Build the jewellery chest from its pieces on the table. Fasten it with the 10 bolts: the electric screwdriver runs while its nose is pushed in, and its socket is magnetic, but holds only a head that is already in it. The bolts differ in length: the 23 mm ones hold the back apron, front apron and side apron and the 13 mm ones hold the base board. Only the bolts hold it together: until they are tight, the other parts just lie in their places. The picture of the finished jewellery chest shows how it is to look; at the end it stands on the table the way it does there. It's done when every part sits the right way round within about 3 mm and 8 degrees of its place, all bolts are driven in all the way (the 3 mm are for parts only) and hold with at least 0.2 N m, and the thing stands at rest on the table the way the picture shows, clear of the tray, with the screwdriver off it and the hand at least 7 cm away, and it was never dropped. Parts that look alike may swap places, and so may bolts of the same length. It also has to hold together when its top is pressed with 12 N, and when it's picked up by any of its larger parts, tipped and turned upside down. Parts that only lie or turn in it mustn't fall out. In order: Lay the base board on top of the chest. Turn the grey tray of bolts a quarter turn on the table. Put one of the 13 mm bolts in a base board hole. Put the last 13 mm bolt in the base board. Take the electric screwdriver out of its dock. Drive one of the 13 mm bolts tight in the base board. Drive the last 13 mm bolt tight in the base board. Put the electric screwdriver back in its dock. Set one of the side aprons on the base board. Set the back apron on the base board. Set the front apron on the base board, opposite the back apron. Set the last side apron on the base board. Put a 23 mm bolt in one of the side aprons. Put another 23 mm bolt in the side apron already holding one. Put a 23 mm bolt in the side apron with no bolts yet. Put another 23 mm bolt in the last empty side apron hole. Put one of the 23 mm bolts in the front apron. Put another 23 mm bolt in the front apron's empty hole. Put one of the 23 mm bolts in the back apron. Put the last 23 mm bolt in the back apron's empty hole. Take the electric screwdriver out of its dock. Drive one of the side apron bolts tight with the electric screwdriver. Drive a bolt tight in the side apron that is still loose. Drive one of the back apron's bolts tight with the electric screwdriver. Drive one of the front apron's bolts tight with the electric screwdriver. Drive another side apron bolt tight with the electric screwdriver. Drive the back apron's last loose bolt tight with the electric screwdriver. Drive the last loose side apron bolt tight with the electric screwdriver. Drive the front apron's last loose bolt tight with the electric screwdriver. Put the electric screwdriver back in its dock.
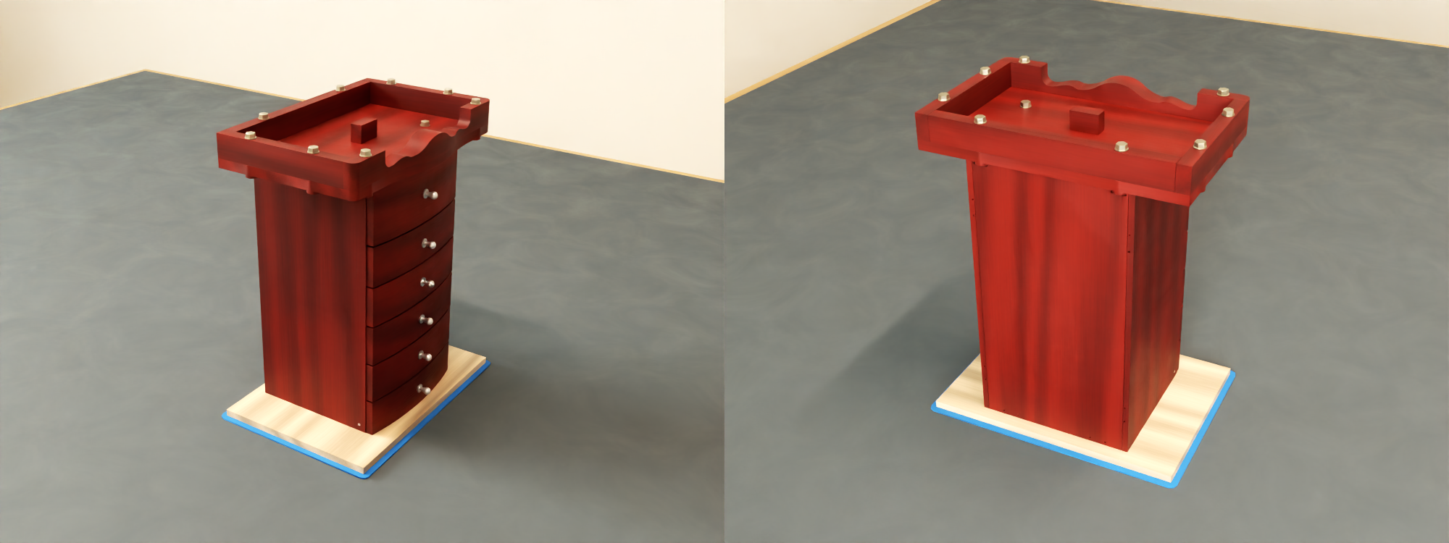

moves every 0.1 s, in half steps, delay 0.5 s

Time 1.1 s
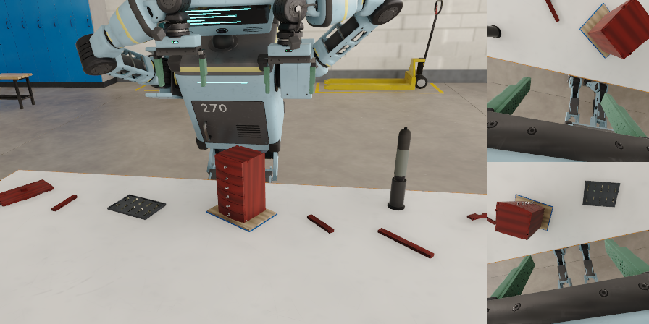C523 R455554518500600500402500520110e391534543 L528562522500600500402500520110e598507556

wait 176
R496500502 L496500502 B500502500
R490500502 L490500502 B500505500
R486500504 L486500504 B500508500
R482500505 L482500505 B501510500
R479500505 L478500507 B501512500
R476500505e477496514 L475500504 B501513500
R475500507 L476500505 B500514500
R475498507 L476500508 B500514500
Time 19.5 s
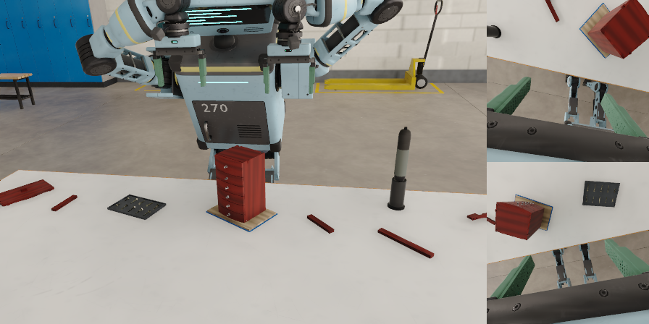C523 R454554518500600500402500520110e391534544 L528562522500600500402500520110e598506555

R478500507 L476500508 B500512500
R480502504e482498511 L480500504 B501510500
R482500502 L482500502 B501508500
R487500502 L487500502 B500506500
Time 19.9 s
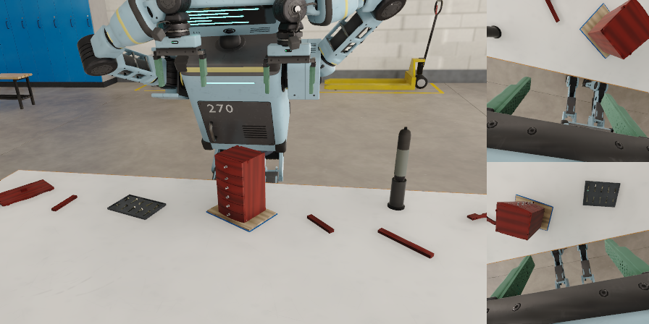C523 R455554518500600500402500520110e391534544 L528562521500600500402500520110e599504553

hold
hold
hold
hold
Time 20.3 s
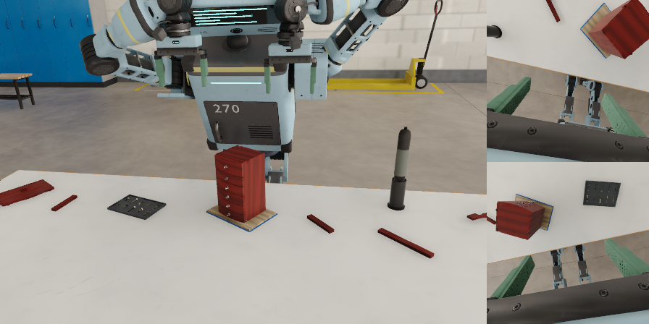C523 R455554518500600500402500520110e392535545 L528562522500600500402500520110e600501551

hold
hold
hold
hold
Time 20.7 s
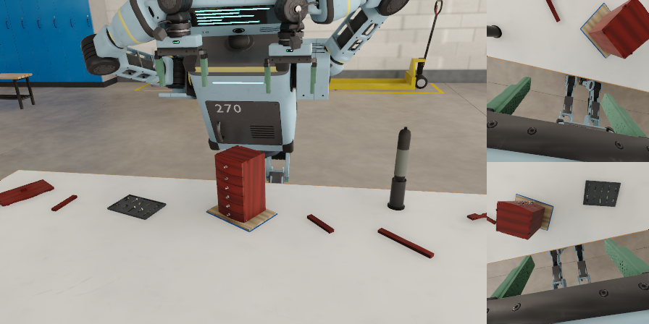C523 R455554518500600500402500520110e393535546 L529562522500600500402500520110e600500550

hold
hold
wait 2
R500502500 L500502500
Le500490497
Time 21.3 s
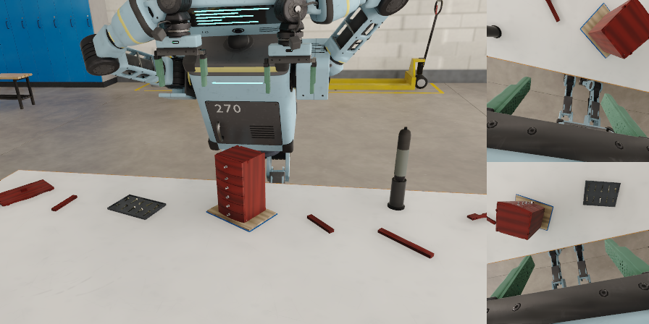C523 R455554518500600500402500520110e393535546 L528562522500600500402500520110e600500550

R500502500 L500502500e498482496
Re493486505 Le497476494
R499504499e493486505 Le497472494
Re492482506 Le497468494
R500502500e493480507 Le495466493
Re493480507 Le494466495
R500500500e495482506 Le494468495
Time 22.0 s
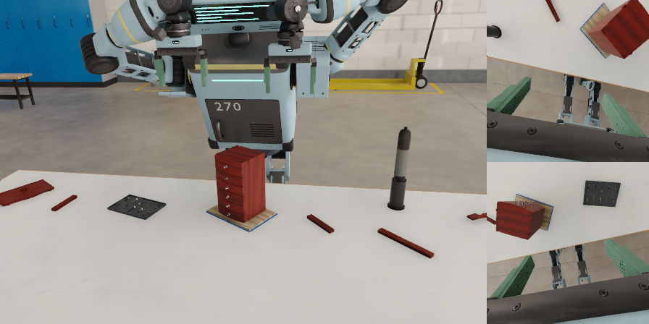C523 R455554518500600500402500520110e392533546 L528562522500600500402500520110e600498550

Re496484507 L500500500e494472495
R500498500 L500498500
Re499490504 L500498500e497486500
hold
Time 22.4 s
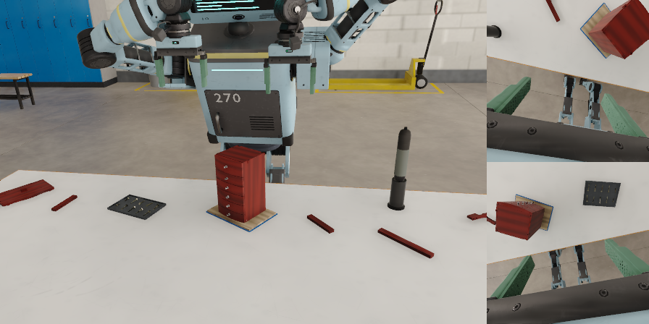C523 R455554518500600500402500520110e390529547 L528563522500600500402500520110e599491548

hold
hold
hold
hold
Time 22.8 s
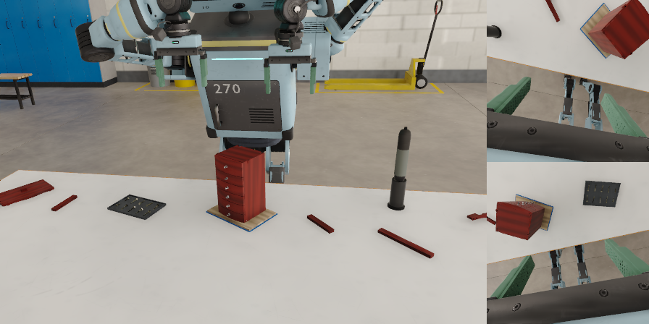C523 R455554518500600500402500520110e390526549 L528563522500600500402500520110e598486548

hold
hold
hold
hold
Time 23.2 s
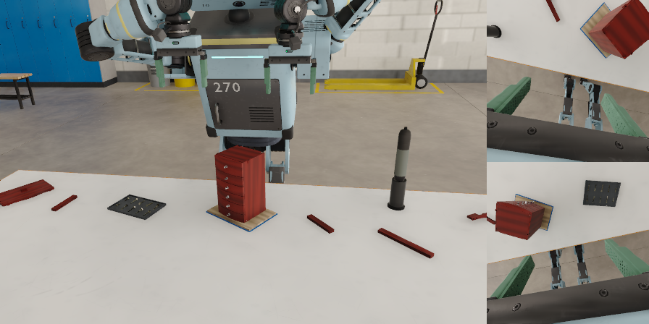C523 R455554518500600500402500520110e389525549 L528563522500600500402500520110e598485548

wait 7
R496502502
R483508501500504500500e484490515
R465518503500512500495e466480532 Le500500500
R441530509500522500500e447482549
R424544512500530500495 Le503508500
R417538511499536499500
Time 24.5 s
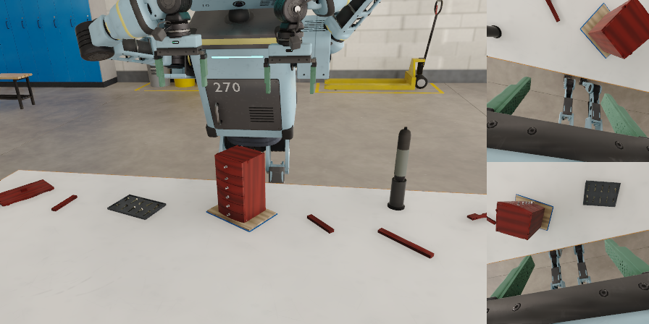C523 R455554518500600500402500520110e389525549 L528562522500600500402500520110e598485548

R413544510500538500495
R410556513503540500500
R413544516500540500495
R415544517500538500500
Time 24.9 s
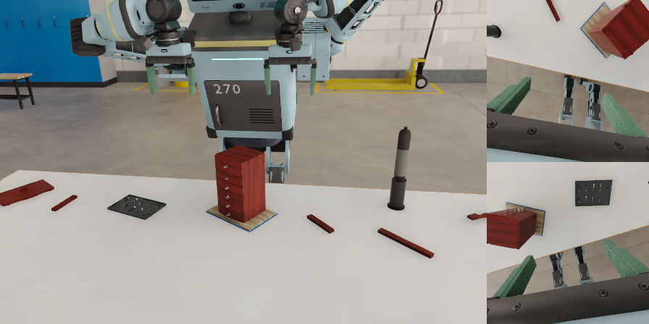C523 R445560519500600500405500532100e382523555 L529563522500600501402500520110e598486547

R414544514500538500495
R413544510500540500500
R411544509501540501495
R411544512500540503500
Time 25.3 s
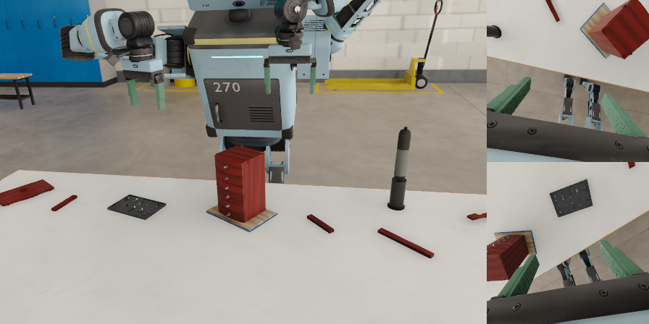C523 R426570522501600500419501559090e369528568 L528562522500600500402500520110e598485547

R413544516499538501495e479516562
R413546516500538500500
R414548514500540500495
R413550513500540500500
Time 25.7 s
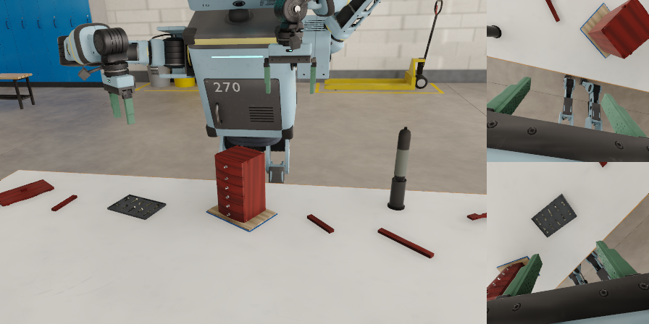C523 R406580525501600500440501580080e359535583 L528562522500600500402500520110e598485548

R411544512499538501495
R410546516499538501500
R410548519500540500495
R412546515500540500500
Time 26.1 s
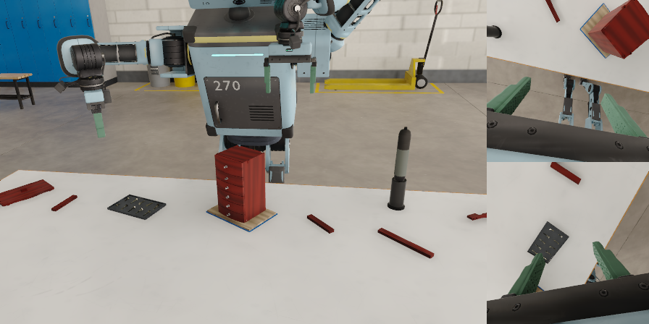C523 R387590528500600500467500594070e354539596 L528562522500600500402500520110e598483547

R413546513500538500495
R413546516500538500500
R413546519500540503495
R415548517500540503500
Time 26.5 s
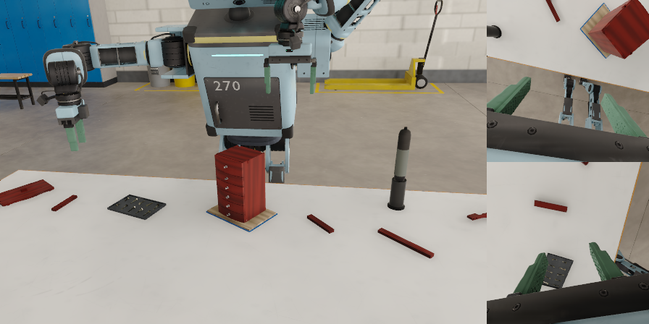C523 R367601532500600500497500600060e352543606 L529562522500600500402500520110e598484547

R416548516499540501495
R414548514499540501500
R416546513500536500496e500508479
R424540512500534500500
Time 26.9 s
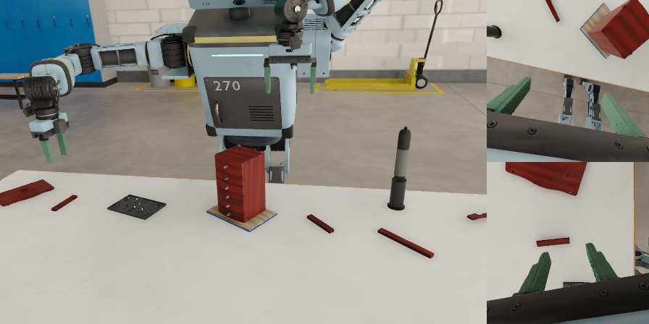C523 R348611535501600500527500596050e352545611 L528562522500600500402500520110e598484547

R435530512499528501500
R454522509499518501500
R472518504
R489508501500502500500
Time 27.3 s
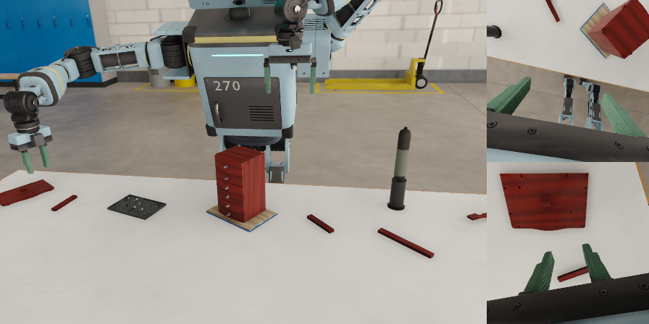C523 R329622539500600500555500584041e352548610 L528562522500600500402500520110e598484547

R497502500500502500503
hold
R500500500501500501496
hold
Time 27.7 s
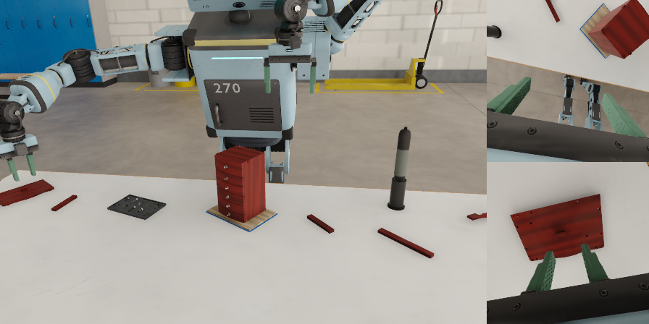C523 R316629541500600500569500572041e352550605 L528562522500600500402500520110e598485548

hold
hold
hold
hold
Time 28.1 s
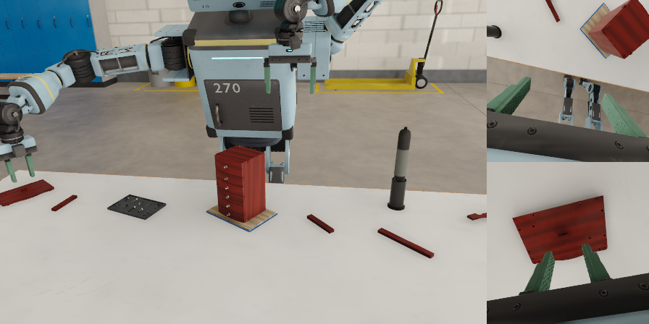C523 R315629541500600500570500572044e353550604 L528562522500600500402500520110e598485548

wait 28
R500502500
R494510503
R488520505
R485530505
R486536506
R490530505
R496522502
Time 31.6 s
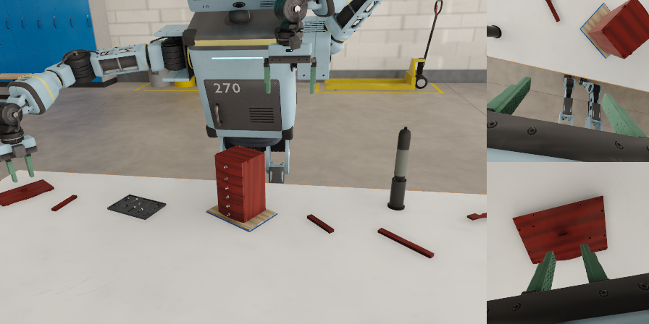C523 R315629541500600500570500572040e353551603 L528562522500600500402500520110e598485548

R500518500
R500516500
R500510500
hold
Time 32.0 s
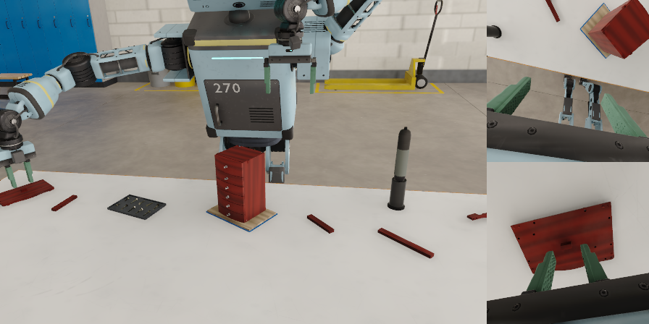C523 R312635542500600500570500572040e353553601 L528562522500600500402500520110e598485548

R500500500
R500500500500500500460
hold
hold
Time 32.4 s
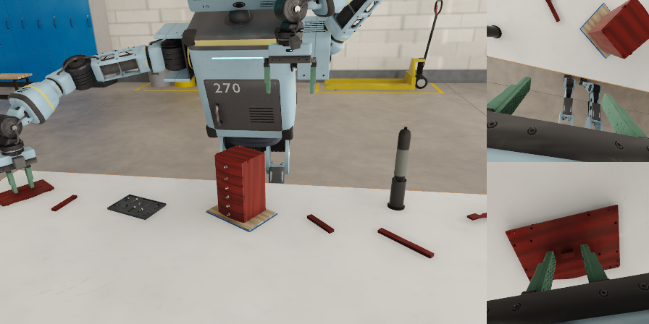C523 R312640542500600500570500572040e354555599 L528562522500600500402500520110e598485548

hold
hold
hold
hold
